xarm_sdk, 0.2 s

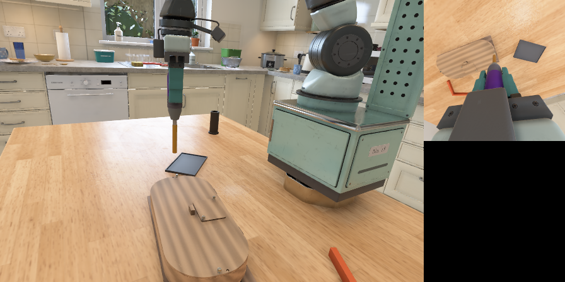R 394 -125 262, 0 0 -100, -31 -95 0, 34. Camera 606 414 370, -47 -81 -35, -87 48 7
arm.set_servo_cartesian([393.5, -124.8, 262.0, 179.8, 0.0, -18.3])
arm.set_gripper_position(311)

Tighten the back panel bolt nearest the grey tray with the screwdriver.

arm.set_servo_cartesian([393.4, -125.1, 262.8, 179.8, 0.0, -18.3])
arm.set_gripper_position(0)
